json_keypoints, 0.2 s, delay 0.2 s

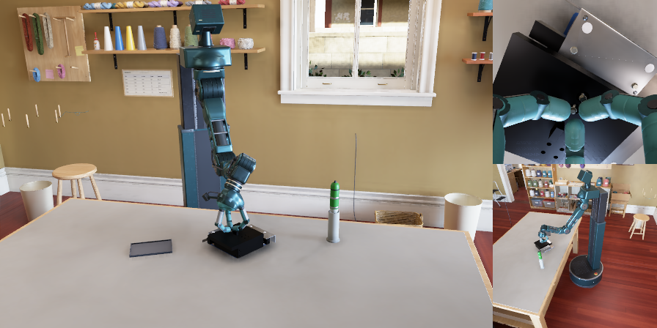R 569 -46 823, 0 -1 -100, -45 89 0, 11, tips 0 -14 137, 12 7 136, -12 7 136. Base. Camera 2024 -388 1548, -92 25 -30, 28 96 -3
{"arm": {"points": [569.4, -44.9, 943.1, 575.8, -59.3, 823.1, 562.0, -31.9, 823.0], "thumb": [0.0, -13.8, 136.6], "index": [11.7, 6.7, 136.3], "middle": [-11.8, 6.8, 136.4]}, "base": [0.0, 0.0, 0.000]}

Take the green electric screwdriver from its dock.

{"arm": {"points": [569.5, -44.9, 952.8, 577.1, -61.7, 832.8, 560.9, -29.5, 832.7], "thumb": [0.0, -17.3, 136.6], "index": [14.7, 8.5, 136.4], "middle": [-14.7, 8.5, 136.4]}}
